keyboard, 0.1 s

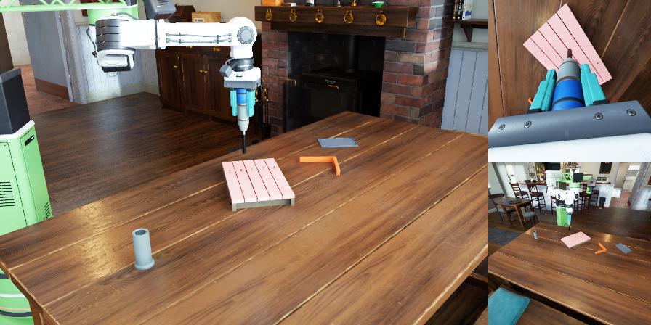R -14 348 1303, 0 100 0, -95 0 31, 35. Base. Camera 625, -1 36 93, 100 3 0

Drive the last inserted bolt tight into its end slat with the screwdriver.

> d13 f1 w19 q3 x35
